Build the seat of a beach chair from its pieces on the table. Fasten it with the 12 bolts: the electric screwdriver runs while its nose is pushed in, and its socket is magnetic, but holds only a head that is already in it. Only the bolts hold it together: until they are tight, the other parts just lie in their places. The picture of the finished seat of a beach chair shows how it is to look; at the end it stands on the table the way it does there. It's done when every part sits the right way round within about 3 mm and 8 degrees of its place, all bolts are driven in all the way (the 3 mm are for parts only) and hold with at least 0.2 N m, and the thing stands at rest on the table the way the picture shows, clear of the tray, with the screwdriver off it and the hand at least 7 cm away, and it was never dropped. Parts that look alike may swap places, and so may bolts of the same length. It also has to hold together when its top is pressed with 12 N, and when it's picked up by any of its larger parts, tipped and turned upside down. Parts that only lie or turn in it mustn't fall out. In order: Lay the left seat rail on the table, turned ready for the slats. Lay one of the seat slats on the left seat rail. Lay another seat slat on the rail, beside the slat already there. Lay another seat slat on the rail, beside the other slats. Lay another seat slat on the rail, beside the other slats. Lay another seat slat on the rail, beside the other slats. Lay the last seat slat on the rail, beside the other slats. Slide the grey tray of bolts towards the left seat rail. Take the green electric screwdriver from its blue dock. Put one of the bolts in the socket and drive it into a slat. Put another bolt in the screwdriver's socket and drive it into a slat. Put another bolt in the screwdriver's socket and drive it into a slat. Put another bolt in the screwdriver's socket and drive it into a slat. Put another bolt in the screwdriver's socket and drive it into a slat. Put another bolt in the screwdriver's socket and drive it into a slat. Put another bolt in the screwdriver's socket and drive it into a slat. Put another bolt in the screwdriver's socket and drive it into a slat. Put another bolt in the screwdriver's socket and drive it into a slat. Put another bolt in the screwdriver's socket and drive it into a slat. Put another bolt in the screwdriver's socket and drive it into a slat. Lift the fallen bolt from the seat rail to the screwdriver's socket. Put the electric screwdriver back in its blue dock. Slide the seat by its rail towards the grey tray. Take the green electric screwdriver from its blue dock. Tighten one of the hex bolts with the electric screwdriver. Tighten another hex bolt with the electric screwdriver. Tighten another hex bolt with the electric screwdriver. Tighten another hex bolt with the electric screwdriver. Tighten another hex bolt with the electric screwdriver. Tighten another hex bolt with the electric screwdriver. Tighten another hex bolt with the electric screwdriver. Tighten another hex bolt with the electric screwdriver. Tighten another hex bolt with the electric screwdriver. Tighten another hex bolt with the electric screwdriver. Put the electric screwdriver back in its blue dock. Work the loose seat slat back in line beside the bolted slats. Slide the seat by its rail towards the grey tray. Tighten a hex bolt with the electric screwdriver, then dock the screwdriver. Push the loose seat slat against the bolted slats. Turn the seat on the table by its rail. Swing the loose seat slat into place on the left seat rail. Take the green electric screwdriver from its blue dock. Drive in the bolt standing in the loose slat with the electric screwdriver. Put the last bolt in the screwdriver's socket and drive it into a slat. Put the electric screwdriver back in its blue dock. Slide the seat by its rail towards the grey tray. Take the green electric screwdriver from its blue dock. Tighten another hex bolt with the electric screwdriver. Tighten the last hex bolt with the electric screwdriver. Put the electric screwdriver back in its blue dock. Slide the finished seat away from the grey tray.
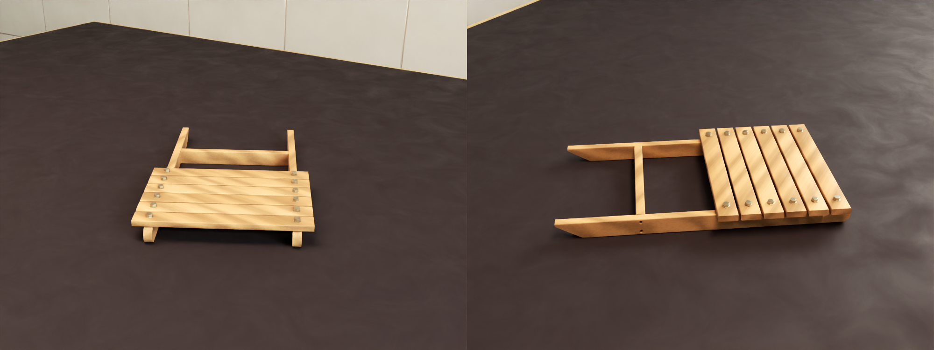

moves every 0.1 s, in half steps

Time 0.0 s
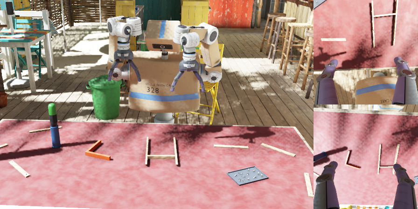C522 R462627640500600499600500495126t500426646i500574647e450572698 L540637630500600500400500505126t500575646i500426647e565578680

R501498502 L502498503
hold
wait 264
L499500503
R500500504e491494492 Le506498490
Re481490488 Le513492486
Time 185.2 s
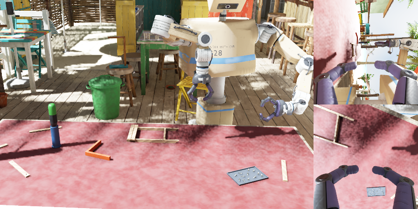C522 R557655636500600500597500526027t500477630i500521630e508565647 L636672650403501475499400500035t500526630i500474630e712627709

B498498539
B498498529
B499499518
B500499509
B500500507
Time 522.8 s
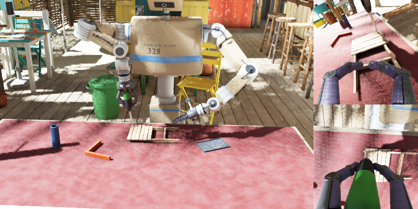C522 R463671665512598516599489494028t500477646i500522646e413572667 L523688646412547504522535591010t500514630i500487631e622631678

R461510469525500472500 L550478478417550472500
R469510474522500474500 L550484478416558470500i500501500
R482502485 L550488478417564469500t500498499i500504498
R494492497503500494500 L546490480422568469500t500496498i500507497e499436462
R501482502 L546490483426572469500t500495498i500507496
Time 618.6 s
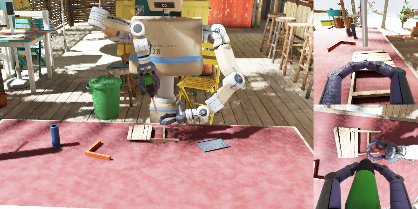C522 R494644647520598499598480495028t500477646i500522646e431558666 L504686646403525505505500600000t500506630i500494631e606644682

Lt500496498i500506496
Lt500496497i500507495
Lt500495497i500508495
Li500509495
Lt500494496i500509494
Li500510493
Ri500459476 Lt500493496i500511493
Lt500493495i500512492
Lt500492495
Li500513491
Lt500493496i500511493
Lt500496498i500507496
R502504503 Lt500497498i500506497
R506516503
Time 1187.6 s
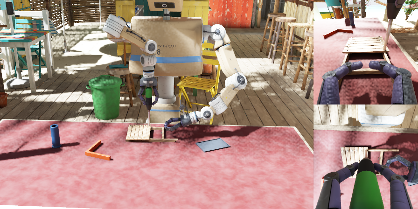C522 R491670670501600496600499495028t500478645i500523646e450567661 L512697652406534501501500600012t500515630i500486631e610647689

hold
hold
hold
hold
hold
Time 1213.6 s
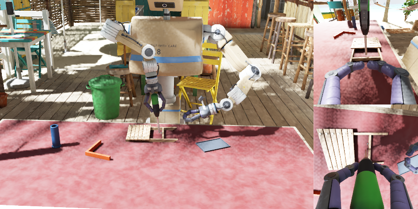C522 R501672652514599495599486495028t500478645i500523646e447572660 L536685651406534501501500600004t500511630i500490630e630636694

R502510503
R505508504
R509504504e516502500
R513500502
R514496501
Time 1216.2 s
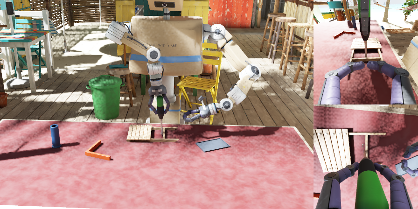C522 R507675652513599495599486495028t500479645i500523647e453574660 L536685651406534501501500600004t500511630i500490630e630636694

hold
hold
hold
hold
hold
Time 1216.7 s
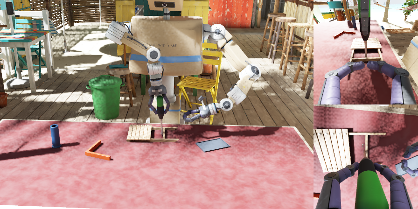C522 R507675652513599495599486495028t500479645i500523647e453574660 L536685651406534501501500600004t500511630i500490630e630636694

hold
hold
hold
hold
hold
hold
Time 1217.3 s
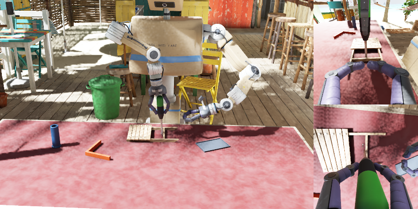C522 R507675652513599495599486495028t500479645i500523647e453574660 L536685651406534501501500600004t500511630i500490630e630636694

hold
hold
hold
hold
hold
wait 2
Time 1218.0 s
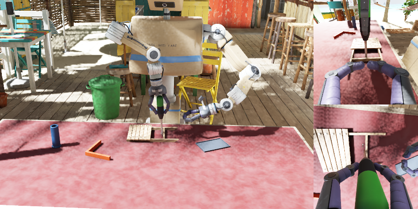C522 R507675652513599495599486495028t500479645i500523647e453574660 L536685651406534501501500600004t500511630i500490630e630636694

hold
hold
hold
hold
hold
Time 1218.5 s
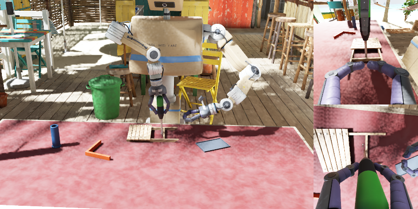C522 R507675652513599495599486495028t500479645i500523647e453574660 L536685651406534501501500600004t500511630i500490630e630636694

hold
Ri500459478
hold
hold
hold
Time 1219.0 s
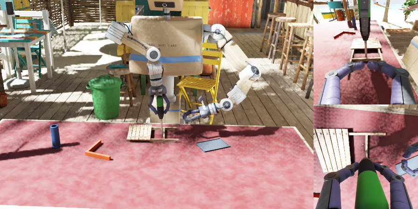C522 R507675652513599495599486495028t500479645i500523647e453574660 L536685651406534501501500600004t500511630i500490630e630636694

hold
hold
hold
hold
hold
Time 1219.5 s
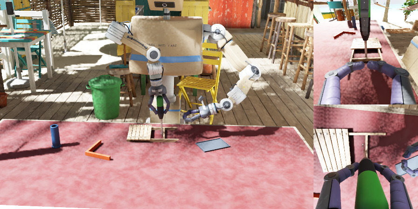C522 R507675652513599495599486495028t500479645i500523647e453574660 L536685651406534501501500600004t500511630i500490630e630636694

hold
hold
Rt500524490
hold
hold
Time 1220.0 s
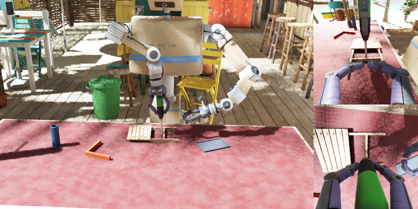C522 R507675652513599495599486495028t500478645i500523647e453574660 L536685651406534501501500600004t500511630i500490630e630636694

hold
hold
hold
hold
hold
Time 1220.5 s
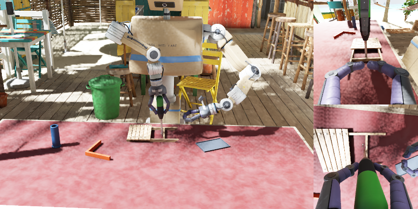C522 R507675652513599495599486495028t500478645i500523647e453574660 L536685651406534501501500600004t500511630i500490630e630636694

hold
hold
hold
hold
hold
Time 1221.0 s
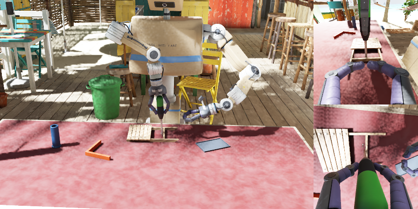C522 R507675652513599495599486495028t500478645i500523647e453574660 L536685651406534501501500600004t500511630i500490630e630636694

hold
hold
hold
hold
hold
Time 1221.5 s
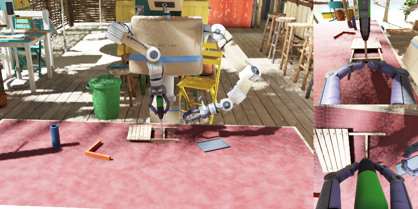C522 R507675652513599495599486495028t500478645i500523647e453574660 L536685651406534501501500600004t500511630i500490630e630636694

Ri500460477
hold
hold
hold
hold
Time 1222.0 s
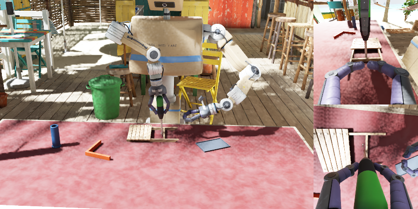C522 R507675652513599495599486495028t500478645i500523646e453574660 L536685651406534501501500600004t500511630i500490630e630636694

hold
hold
hold
hold
hold
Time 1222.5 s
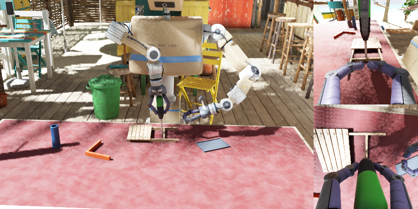C522 R507675652513599495599486495028t500478645i500523646e453574660 L536685651406534501501500600004t500511630i500490630e630636694

hold
hold
hold
hold
hold
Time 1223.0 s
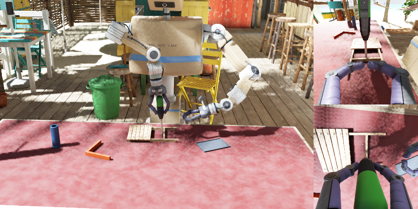C522 R507675652513599495599486495028t500478645i500523646e453574660 L536685651406534501501500600004t500511630i500490630e630636694

hold
hold
hold
hold
hold
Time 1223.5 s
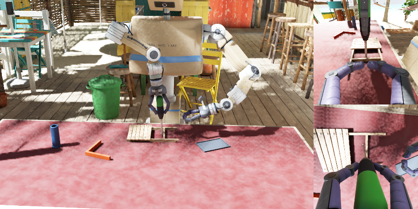C522 R507675652513599495599486495028t500478645i500523646e453574660 L536685651406534501501500600004t500511630i500490630e630636694

hold
hold
hold
hold
hold
hold
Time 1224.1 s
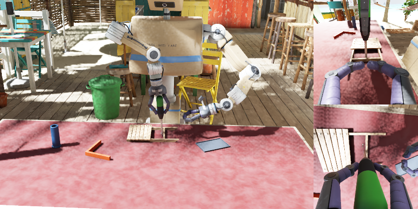C522 R507675652513599495599486495028t500478645i500523646e453574660 L536685651406534501501500600004t500511630i500490630e630636694

hold
hold
hold
hold
hold
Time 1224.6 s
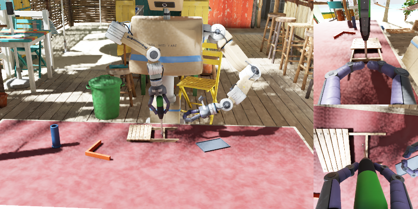C522 R507675652513599495599486495028t500478645i500523646e453574660 L536685651406534501501500600004t500511630i500490630e630636694

Ri500459477
hold
hold
hold
hold
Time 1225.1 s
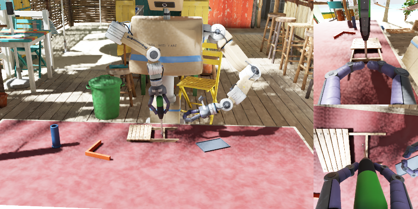C522 R507675652513599495599486495028t500478645i500523646e453574660 L536685651406534501501500600004t500511630i500490630e630636694

hold
hold
hold
hold
hold
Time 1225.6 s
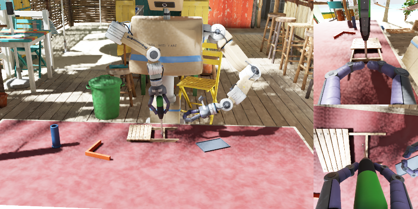C522 R507675652513599495599486495028t500478645i500523646e453574660 L536685651406534501502500600004t500511630i500490630e630636694

hold
hold
hold
hold
hold
hold
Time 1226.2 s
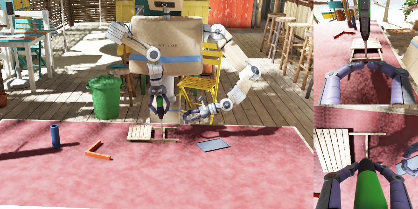C522 R507675652513599495599486495028t500478645i500523646e453574660 L536685651406534501501500600004t500511630i500490630e630636694

hold
hold
hold
hold
hold
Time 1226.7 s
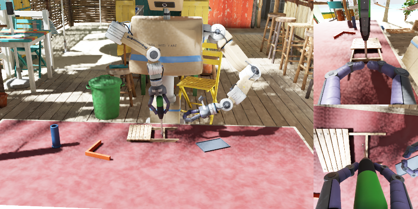C522 R507675652513599495599486495028t500478645i500523646e453574660 L536685651406534501501500600004t500511630i500490630e630636694

hold
hold
hold
hold
hold
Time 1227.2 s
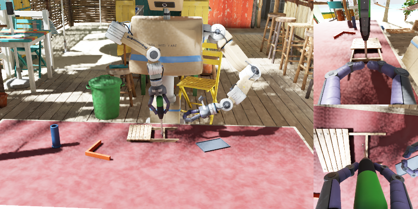C522 R507675652513599495599486495028t500478645i500523646e453574660 L536685651406534501501500600004t500511630i500490630e630636694

hold
hold
hold
hold
hold
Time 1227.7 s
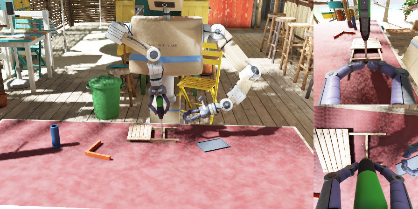C522 R507675652513599495599486495028t500478645i500523646e453574660 L536685651406534501501500600004t500511630i500490630e630636694

hold
hold
hold
hold
hold
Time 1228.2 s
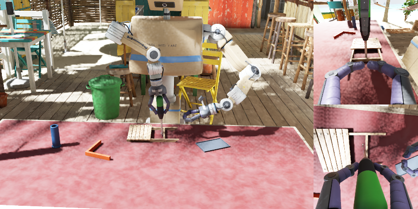C522 R507675652513599495599486495028t500478645i500523646e453574660 L536685651406534501501500600004t500511630i500490630e630636694

hold
hold
hold
Rt500524490i500459476
hold
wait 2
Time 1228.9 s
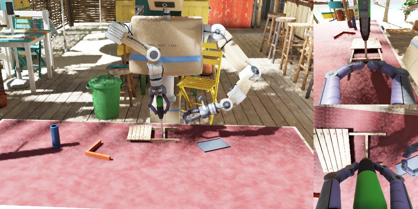C522 R507675652513599495599486495028t500478645i500523646e453574660 L536685651406534501502500600004t500511630i500490630e630636694

hold
hold
hold
hold
hold
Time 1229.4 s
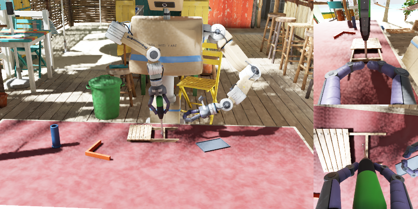C522 R507675652513599495599486495028t500478645i500523646e453574660 L536685651406534501501500600004t500511630i500490630e630636694

hold
hold
hold
hold
hold
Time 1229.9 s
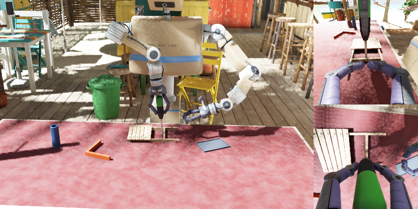C522 R507675652513599495599486495028t500478645i500523646e453574660 L536685651406534501501500600004t500511630i500490630e630636694

hold
hold
hold
hold
hold
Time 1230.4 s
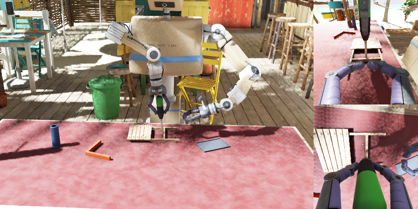C522 R507675652513599495599486495028t500478645i500523646e453574660 L536685651406534501501500600004t500511630i500490630e630636694

hold
hold
hold
hold
hold
hold
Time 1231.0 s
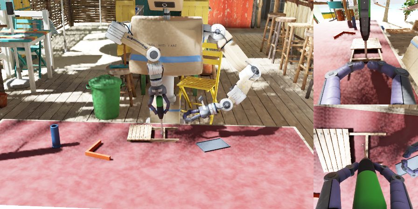C522 R507675652513599495599486495028t500478645i500523646e453574660 L536685651406534501501500600004t500511630i500490630e630636694

hold
hold
hold
hold
hold
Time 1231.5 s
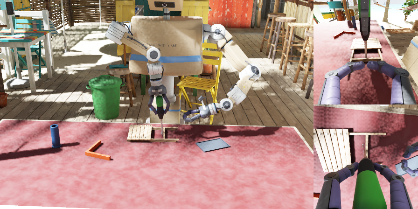C522 R507675652513599495599486495028t500478645i500523646e453574660 L536685651406534501501500600004t500511630i500490630e630636694

hold
hold
hold
hold
hold
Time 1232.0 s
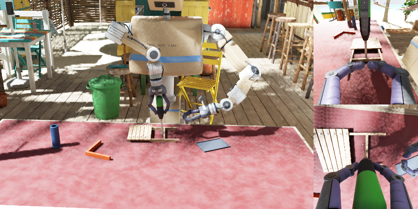C522 R507675652513599495599486495028t500478645i500522646e453574660 L536685651406534501501500600004t500511630i500490630e630636694

hold
hold
hold
hold
hold
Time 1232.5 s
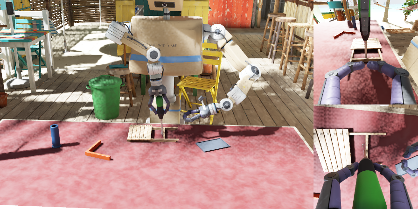C522 R507675652513599495599486495028t500478645i500522646e453574660 L536685651406534501501500600004t500511630i500490630e630636694

hold
hold
hold
hold
hold
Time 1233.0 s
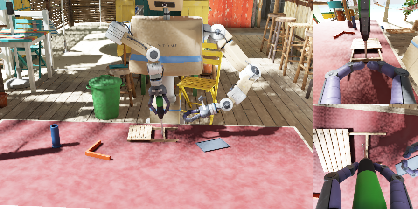C522 R507675652513599495599486495028t500478645i500522646e453574660 L536685651406534501501500600004t500511630i500490630e630636694

hold
hold
hold
hold
hold
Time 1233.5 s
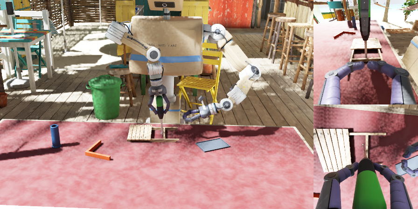C522 R507675652513599495599486495028t500478645i500522646e453574660 L536685651406534501501500600004t500511630i500490630e630636694

hold
hold
hold
hold
hold
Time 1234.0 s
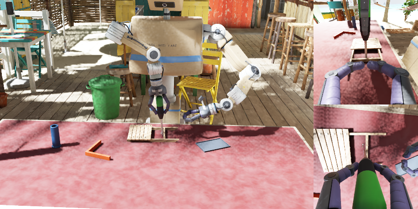C522 R507675652513599495599486495028t500478645i500522646e453574660 L536685651406534501501500600004t500511630i500490630e630636694

hold
hold
hold
hold
R499496503
R501496502
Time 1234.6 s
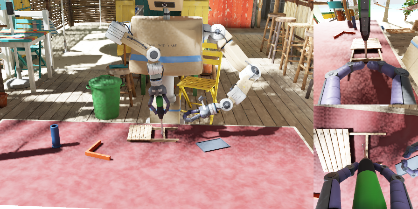C522 R507675652513599495599486495028t500478645i500522646e453574660 L536685651406534501501500600004t500511630i500490630e630636694

R504496502
R504496502
R504496502
R505496501
R504494502
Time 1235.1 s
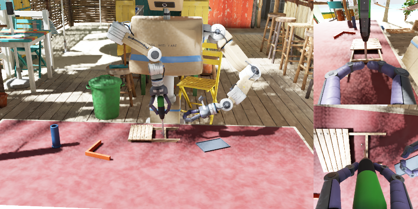C522 R508676652513599495599486495028t500478645i500522646e454575660 L536685651406534501501500600004t500511630i500490630e630636694

R502494503
R502496503
hold
R497496502
R495494503
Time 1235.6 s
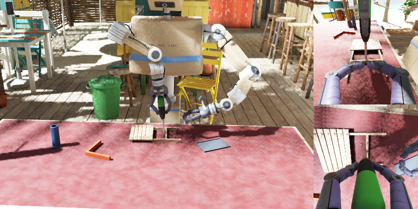C522 R508676652514599495599486495028t500478645i500522646e455575660 L536685651406534501501500600004t500511630i500490630e630636694

R492494502
R492496502i500460477
R490496503
R492496502
R494496501t500526489
